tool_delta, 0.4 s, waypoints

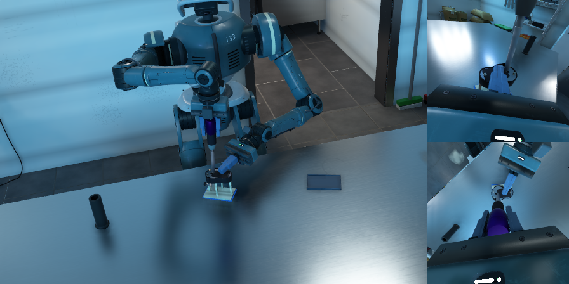R -98 876 1427, -6 100 7, 98 7 -16, 35. L -76 1036 1439, -69 19 -70, -71 0 70, 0. Base. Camera 1130, -6 54 84, 99 10 0

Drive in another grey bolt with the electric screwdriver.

R500499506498499500465 L495500501500498500500 B500500500
